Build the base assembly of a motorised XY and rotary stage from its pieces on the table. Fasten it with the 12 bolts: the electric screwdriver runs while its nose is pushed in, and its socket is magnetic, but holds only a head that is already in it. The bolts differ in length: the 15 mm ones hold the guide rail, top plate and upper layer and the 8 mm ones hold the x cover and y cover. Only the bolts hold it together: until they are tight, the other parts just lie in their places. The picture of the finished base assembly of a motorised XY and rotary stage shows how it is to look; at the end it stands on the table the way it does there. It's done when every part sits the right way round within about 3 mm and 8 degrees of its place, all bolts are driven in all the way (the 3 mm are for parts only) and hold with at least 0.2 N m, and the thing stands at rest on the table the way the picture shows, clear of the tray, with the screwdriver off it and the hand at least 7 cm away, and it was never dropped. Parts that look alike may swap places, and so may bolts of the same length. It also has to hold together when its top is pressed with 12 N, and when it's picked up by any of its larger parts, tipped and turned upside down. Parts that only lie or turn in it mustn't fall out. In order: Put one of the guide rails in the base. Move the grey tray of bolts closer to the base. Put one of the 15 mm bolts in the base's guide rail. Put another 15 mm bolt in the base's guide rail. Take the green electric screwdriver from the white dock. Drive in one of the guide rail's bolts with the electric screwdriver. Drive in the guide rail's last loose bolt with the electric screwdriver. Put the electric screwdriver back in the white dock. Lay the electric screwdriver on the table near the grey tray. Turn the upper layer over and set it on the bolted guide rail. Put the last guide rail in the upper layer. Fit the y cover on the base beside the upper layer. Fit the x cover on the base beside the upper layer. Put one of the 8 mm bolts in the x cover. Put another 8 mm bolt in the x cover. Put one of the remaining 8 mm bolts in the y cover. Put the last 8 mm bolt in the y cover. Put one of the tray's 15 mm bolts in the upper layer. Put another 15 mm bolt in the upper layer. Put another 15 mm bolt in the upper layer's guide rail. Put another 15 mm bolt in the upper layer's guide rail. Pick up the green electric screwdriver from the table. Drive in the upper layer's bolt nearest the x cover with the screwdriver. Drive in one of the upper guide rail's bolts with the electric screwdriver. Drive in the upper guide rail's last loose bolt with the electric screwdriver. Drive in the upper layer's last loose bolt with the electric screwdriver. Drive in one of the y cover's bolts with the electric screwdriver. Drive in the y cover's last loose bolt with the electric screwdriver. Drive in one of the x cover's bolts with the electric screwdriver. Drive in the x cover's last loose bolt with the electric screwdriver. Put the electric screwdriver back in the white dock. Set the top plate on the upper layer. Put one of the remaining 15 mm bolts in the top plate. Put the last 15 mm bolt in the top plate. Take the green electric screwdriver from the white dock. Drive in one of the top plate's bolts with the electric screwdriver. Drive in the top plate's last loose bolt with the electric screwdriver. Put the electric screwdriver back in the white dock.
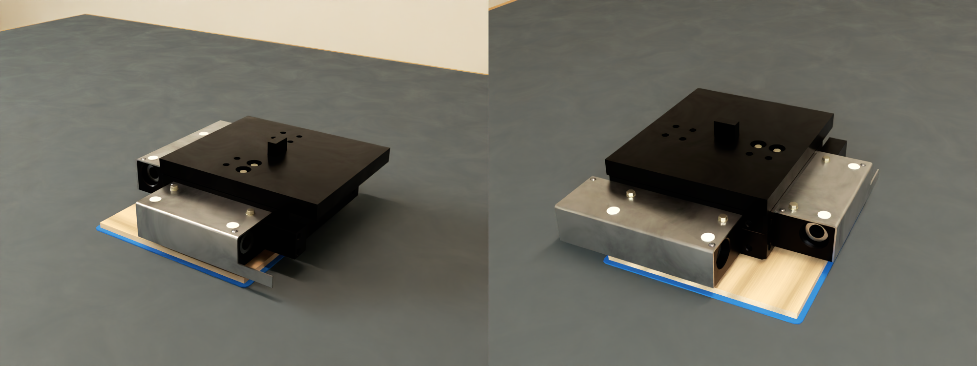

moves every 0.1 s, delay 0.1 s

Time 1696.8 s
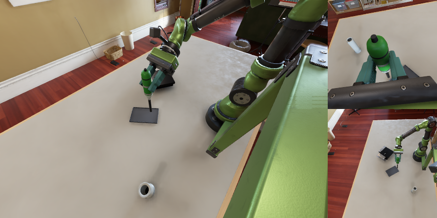C554 R486570320447554434421498562031e577502328

R501493453500490500500
R501494453500490500500
R500494453500490500500
R500494452500491500500
